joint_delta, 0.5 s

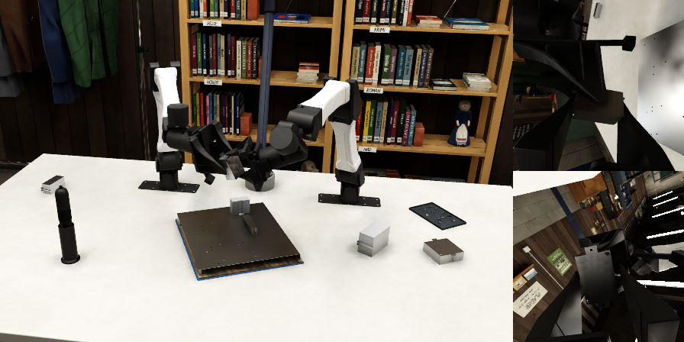R joints 24 -8 135 -40 55 17, 403 -29 240, 51 86 5, -84 48 25, 56. L joints 23 24 75 45 30 44, 397 -16 244, -5 -91 -40, -2 41 -91, 60. Camera 1689 208 791, -91 -12 -40, -14 99 2

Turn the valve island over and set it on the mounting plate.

R434441545531467488500 L471495438524555410490
